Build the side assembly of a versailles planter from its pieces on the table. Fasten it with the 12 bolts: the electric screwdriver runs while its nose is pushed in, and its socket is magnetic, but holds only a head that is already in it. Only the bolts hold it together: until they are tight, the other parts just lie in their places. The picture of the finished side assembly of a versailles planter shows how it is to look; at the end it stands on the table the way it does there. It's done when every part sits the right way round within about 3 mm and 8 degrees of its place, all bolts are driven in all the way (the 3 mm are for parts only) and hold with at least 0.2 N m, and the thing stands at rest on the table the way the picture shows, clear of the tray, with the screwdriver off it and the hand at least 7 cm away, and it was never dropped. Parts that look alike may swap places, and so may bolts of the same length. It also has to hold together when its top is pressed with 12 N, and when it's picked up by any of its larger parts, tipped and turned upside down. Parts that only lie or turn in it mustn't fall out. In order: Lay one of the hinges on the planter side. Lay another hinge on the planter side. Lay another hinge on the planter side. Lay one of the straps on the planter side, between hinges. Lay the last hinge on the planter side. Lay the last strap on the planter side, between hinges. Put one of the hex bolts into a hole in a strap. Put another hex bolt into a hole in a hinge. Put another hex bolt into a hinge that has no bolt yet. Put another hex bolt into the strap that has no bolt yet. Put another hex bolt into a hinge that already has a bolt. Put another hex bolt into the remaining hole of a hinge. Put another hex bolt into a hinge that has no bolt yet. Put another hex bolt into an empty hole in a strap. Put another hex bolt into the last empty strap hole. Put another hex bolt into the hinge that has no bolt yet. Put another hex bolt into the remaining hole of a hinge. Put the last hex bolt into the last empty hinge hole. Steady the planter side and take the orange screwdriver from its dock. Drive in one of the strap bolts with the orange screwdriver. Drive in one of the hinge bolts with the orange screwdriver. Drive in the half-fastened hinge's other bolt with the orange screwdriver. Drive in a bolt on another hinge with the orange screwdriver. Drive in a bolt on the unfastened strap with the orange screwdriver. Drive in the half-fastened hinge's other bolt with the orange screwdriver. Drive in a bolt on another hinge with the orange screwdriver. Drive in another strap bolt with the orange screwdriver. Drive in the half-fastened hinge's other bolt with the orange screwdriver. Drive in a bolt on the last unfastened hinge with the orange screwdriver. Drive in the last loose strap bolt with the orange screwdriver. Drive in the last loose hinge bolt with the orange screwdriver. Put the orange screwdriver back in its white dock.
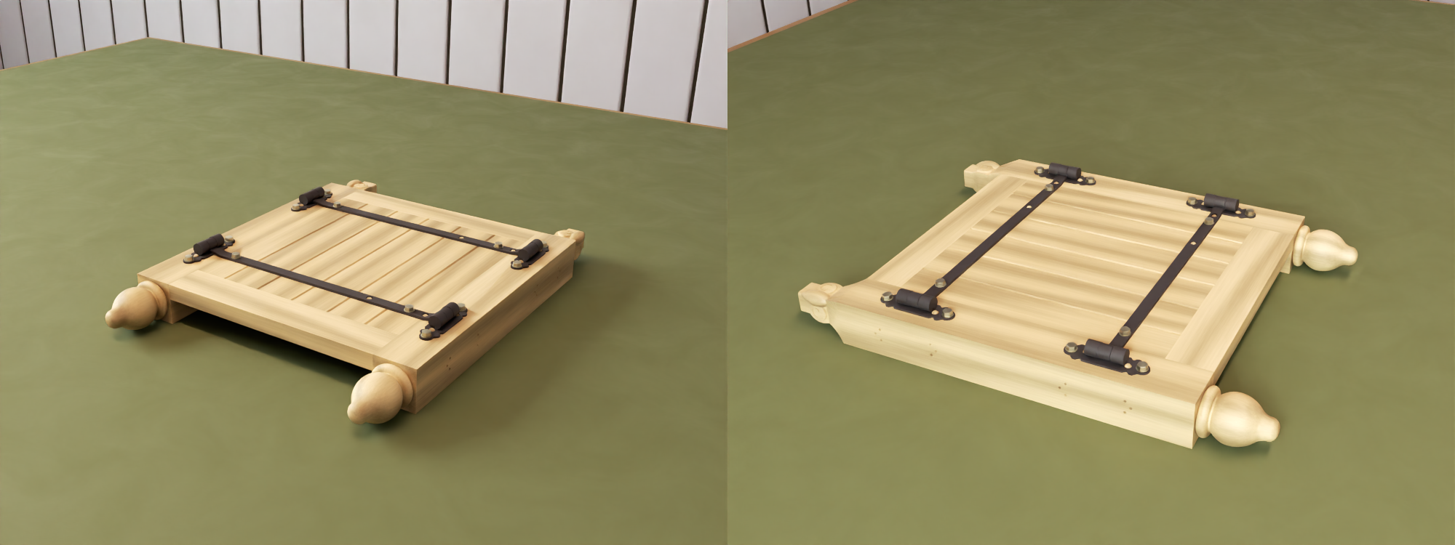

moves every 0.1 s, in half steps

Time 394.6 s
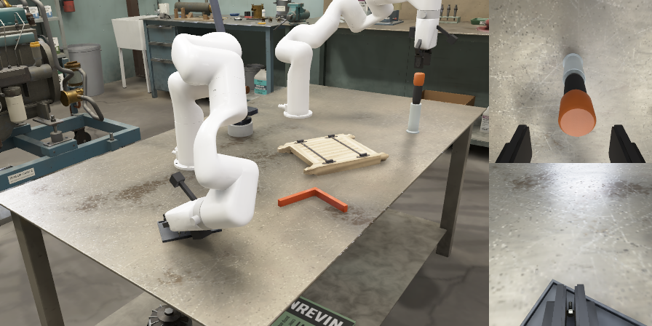C523 R452642500434543562569500572006e482547541 L662583665500600500437500423062e613539757

R504474506498498496500
R522456515492494490500
R541448529486488484500
R561452547479480476500
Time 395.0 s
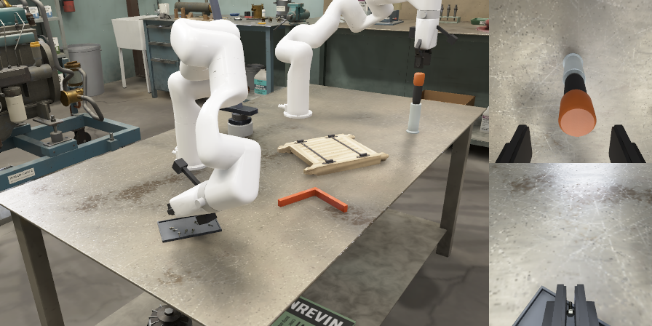C523 R456634504435550557566500576006e482536548 L662583665500600500437500423062e613539757

R571460558477478471500
R582468562475476467500
R584472566477474465500
R588474566479472463500
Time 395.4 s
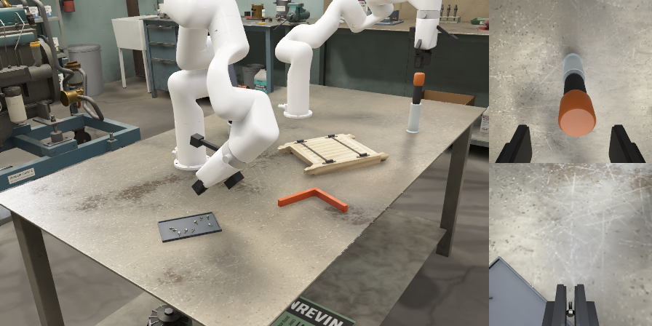C523 R472627517441573535551500586006e474516571 L662583665500600500437500423062e613539756

R588476562481474460500
R590480564483474460500
R588484564485474460500
R590490568487472460500
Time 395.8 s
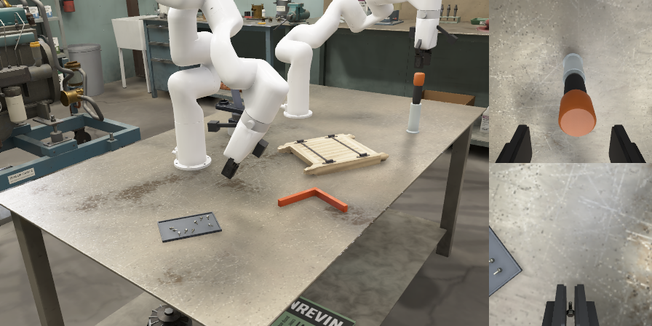C523 R491623530459590514533500594006e462507591 L662583665500600500437500423062e613539757

R594490568489472460500
R596490568493472462500
R598492566495472462500
R596496562497472464500
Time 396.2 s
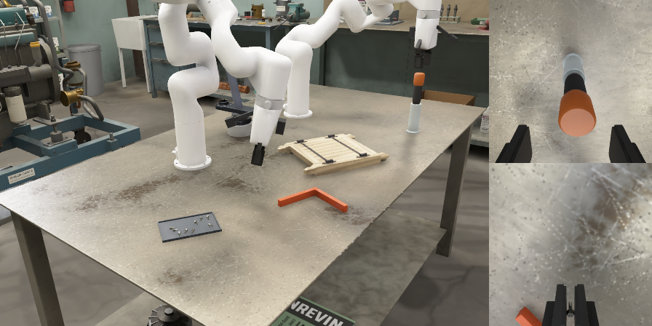C523 R511621544483598502512500599006e452506603 L662583665500600500437500423062e613539757

R596500562499470464500
R600502562501470466500
R600504562501472472500
R599506560503474478500
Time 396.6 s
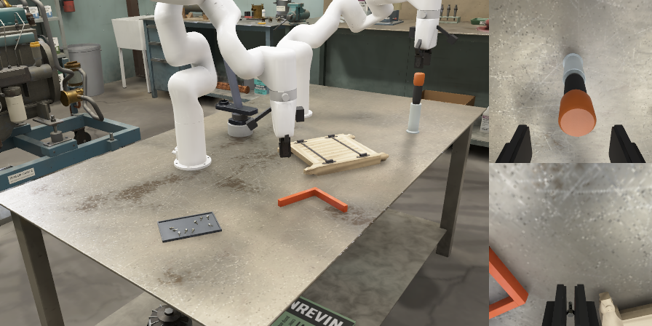C523 R531621558505600500491500600006e451506604 L662583665500600500437500423062e613539757

R599510558504472482500
R595514556504474488500
R585518552502476494500
R569518540500482498500
